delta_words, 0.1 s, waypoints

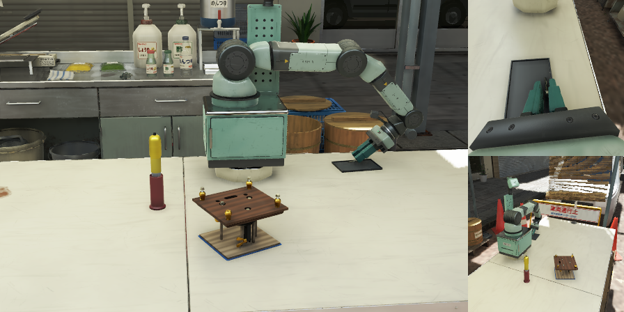R 438 681 1942, -77 64 -8, -23 -15 96, 16. Camera 707, 0 33 94, 100 -1 0

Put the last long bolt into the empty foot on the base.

R down 2 cw 1 tipright 1
